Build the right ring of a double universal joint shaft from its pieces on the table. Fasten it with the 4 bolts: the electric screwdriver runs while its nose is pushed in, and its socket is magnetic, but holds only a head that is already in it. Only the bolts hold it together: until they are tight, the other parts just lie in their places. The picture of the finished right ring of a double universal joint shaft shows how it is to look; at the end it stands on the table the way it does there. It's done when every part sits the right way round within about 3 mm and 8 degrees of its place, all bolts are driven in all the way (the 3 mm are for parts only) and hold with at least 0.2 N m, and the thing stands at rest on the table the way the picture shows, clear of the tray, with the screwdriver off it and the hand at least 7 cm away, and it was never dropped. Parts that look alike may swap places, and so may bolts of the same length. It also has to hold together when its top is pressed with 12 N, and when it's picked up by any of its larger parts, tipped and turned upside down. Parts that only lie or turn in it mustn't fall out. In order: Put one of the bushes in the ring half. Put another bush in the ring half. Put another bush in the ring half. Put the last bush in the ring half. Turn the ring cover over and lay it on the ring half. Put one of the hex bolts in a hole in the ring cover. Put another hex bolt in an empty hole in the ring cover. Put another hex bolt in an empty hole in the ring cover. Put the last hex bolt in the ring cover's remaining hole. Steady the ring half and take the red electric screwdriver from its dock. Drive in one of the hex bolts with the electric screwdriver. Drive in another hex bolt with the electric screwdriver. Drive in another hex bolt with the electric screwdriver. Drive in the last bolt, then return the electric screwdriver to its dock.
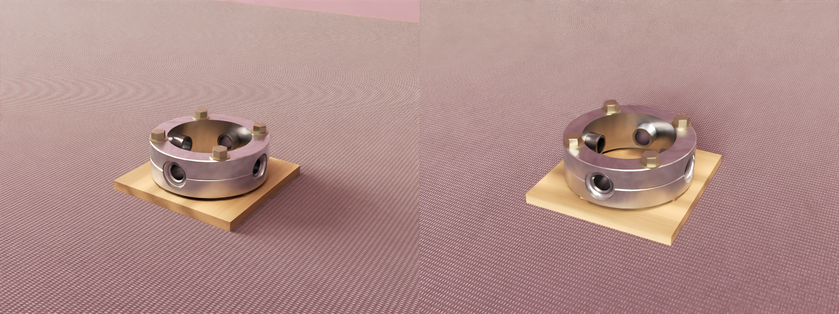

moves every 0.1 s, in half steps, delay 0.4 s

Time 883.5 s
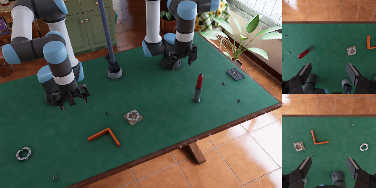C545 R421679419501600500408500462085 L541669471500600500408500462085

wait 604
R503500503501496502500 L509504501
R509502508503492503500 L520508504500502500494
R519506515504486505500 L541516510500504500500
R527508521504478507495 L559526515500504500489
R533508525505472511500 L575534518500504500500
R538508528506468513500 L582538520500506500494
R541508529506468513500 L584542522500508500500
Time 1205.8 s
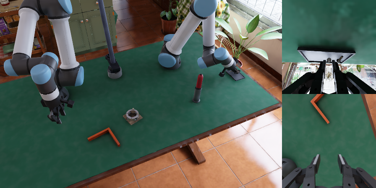C545 R392714433501600500487500401046 L655755562558575531453500588016

hold
hold
hold
L500500500500498500491
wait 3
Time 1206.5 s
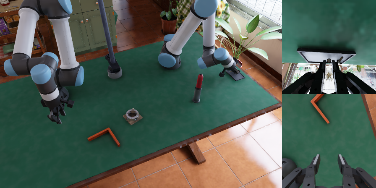C545 R392714433501600500487500401046 L655756562558575531453500588016

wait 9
L500498500
L498488501
L496474501
L492456500
L480442498499496504500
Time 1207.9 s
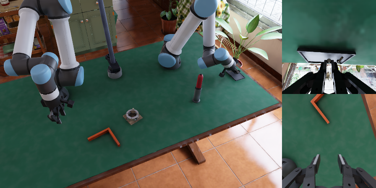C545 R392714433501600500487500401046 L655756562558575531452500588011

L450448493495486510500
L416468486490476516500
L399478486491472518500
L395484487489472518500
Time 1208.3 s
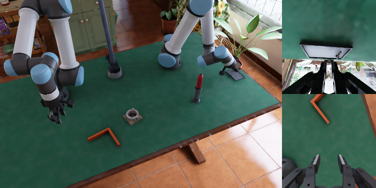C545 R392714433501600500487500401046 L654750562558575531452501588011

L395484485487472519500
L397484484486472517500
L396486482485472517500
L396488482485472517500
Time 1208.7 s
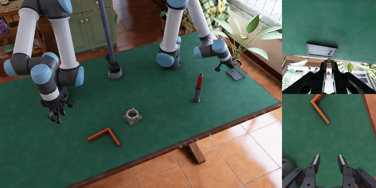C545 R392714433500600500487500401046 L638742560547581534440501580011

L397486480484470516500
L400486475484470516500
L401486472481472514500
L401486470481472512500
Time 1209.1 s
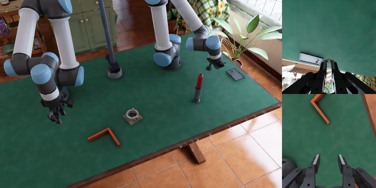C545 R392714433500600500487500401046 L615739556531589533425501566011

L402490468481470512500
L404492467481470512500
L406492462480472510500
L407492456478472509500
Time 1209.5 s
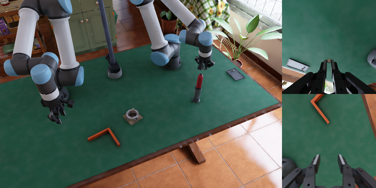C545 R392714433500600500487500401046 L593736551516595526413502548011

L406494454478470509500
L405494452479470507500
L405496450478472505500
L405498450476472503500
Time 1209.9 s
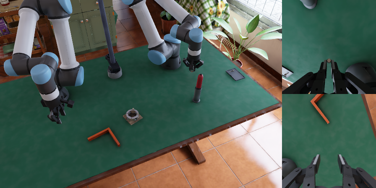C545 R392714433500600500487500401046 L572734543506599515404502528011

L405496452476472503500
L406494454478472503500
L407496452477472501500
L406498448477470499500
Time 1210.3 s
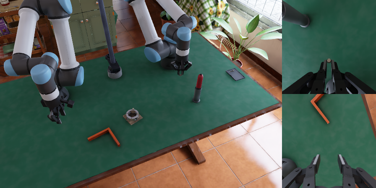C545 R392714433501600500487500401046 L551732533502600500400502506011

L407500443476470497500
L411500442478472496500
L412500440478472496500
L413500435477474495500
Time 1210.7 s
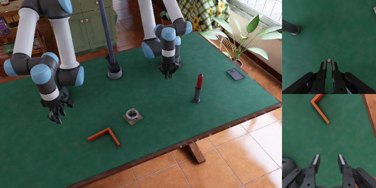C545 R392714433500600500487500401046 L531731523503599485401501485011

L412504433479474492500
L416508432481472491500
L417510430481472491500
L420510431481474491500
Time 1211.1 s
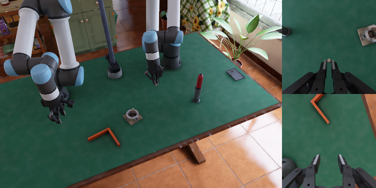C545 R392714433500600500487500401046 L511731511512595471407501463011

L420508433480474490500
L421508435482474489500
L421508435484474488500
L421510437486474488500
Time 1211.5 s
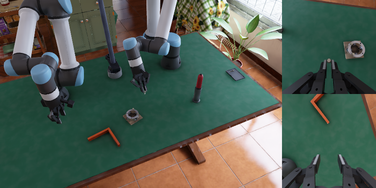C545 R392714433500600500487500401046 L493732496526589463417501444011

L438522448488480489500
L459536463491486492500
L479538479
L493530492
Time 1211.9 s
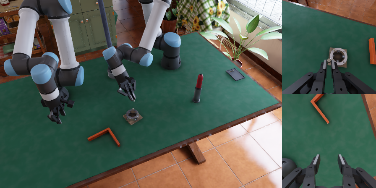C545 R392714433500600500487500401046 L476734482542581459431500428011

L499516498498500501500
L502506499
hold
hold
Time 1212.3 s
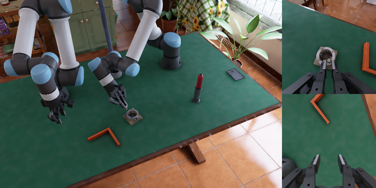C545 R392714433500600500487500401046 L467740473552576461440500420011

hold
hold
hold
hold
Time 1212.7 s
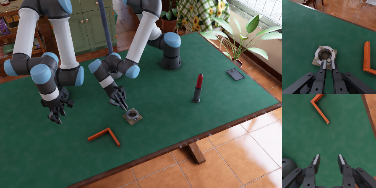C545 R392714433501600500487500401046 L467742473552575460440499420011

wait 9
L500504500
L500510500502500499500
L502516499
L501518497
L499516498
L500512500
L500508500
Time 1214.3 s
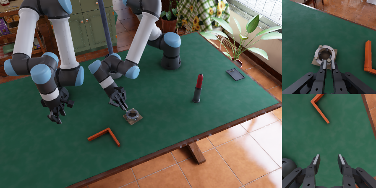C545 R392714433501600500487500401046 L467743473552576461440500420011

L502504499
L502502499
hold
L501502502
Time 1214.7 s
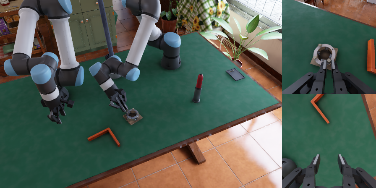C545 R392714433501600500487500401046 L467746473552576461440500420011

L499502503
hold
L498502501
hold
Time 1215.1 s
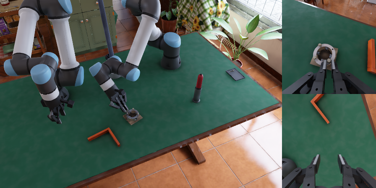C545 R392714433501600500487500401046 L467747473552576460440500420011

L499498498
hold
L501500497
hold
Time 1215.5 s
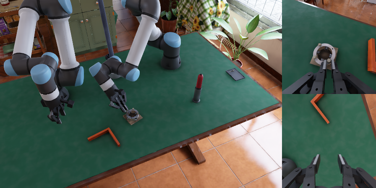C545 R392714433501600500487500401046 L467747473552576460440500420011

L502500499
hold
L501500502
L499502503
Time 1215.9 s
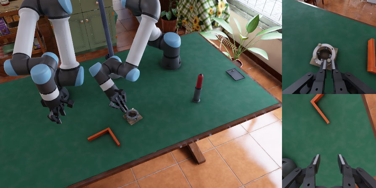C545 R392714433501600500487500401046 L467747473552576461440500420011

hold
L500502500
hold
hold
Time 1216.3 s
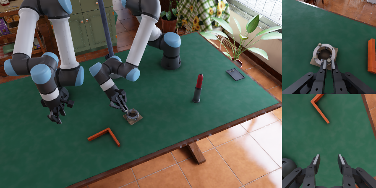C545 R392714433501600500487500401046 L467747473552576460440500420011

hold
hold
hold
hold
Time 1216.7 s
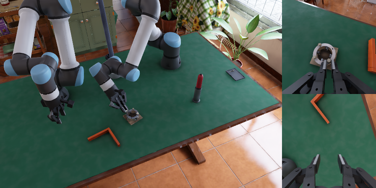C545 R392714433501600500487500401046 L467747473552576461440500420011

L500504500
L500508500
L500510500
L500506500
hold
L500500500500500500515
L500500500500500500508
hold
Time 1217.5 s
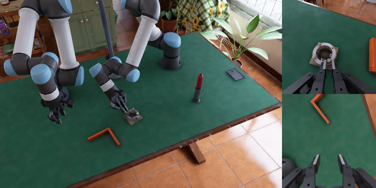C545 R392714433501600500487500401046 L467749473552576461440500420011

hold
L500498500
L500488500
L498474501
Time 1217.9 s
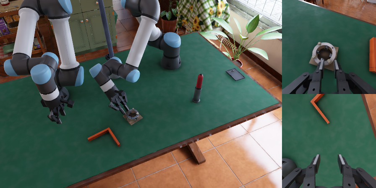C545 R392714433501600500487500401046 L467749473552576461440500420025

L495458504
L494456506
L494464506
L495478504
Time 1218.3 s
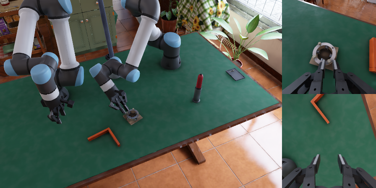C545 R392714433501600500487500401046 L467748473552576461440500420019

hold
hold
hold
hold
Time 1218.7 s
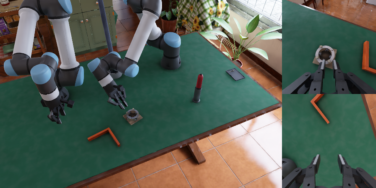C545 R392714433501600500487500401046 L466740474552576460440500420019

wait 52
L501500502
L508500506503500501500
L518498509504498505500
L537496518507494510500
L559494528511492515500
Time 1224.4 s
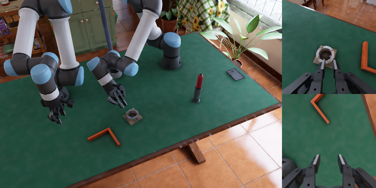C545 R392714433501600500487500401046 L465738474552576461440500420019

L575492537515490521500
L587490544515486522500
L592490547516486524500
L592490547517486526500
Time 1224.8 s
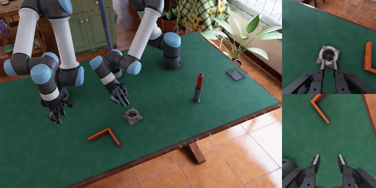C545 R392714433501600500487500401046 L470738477550579464441500419019

L594488546517486526500
L594488546516486524500
L594488546514486525500
L594486546514486525500
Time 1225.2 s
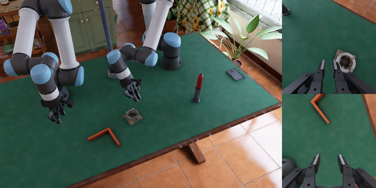C545 R392714433501600500487500401046 L488736486538589476448499414019

L592488547513486521500
L595490548509486516500
L594496546506486513500
L593500544505486509500
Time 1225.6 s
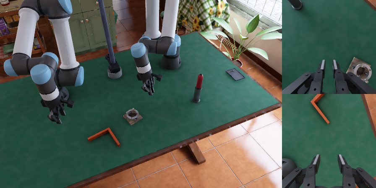C545 R392714433501600500487500401046 L509734496521597489457499410019

L595500543506486506500
L600500544504486505500
L598500547503488503500
L595502550503488503500
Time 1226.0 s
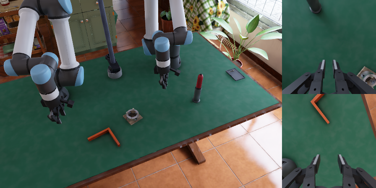C545 R392714433501600500487500401046 L529732507507600496467499406019

L595502550503486503500
L595504548503486503500
L593500544503486503500
L593498544503486503500
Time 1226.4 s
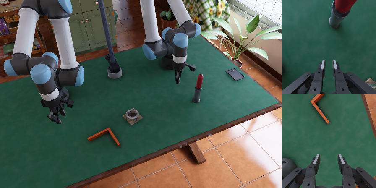C545 R392714433501600500487500401046 L550732517501600498476499403019

L594498546504488505500
L600500550504488505500
L599504549504486507500
L598508545503486510500
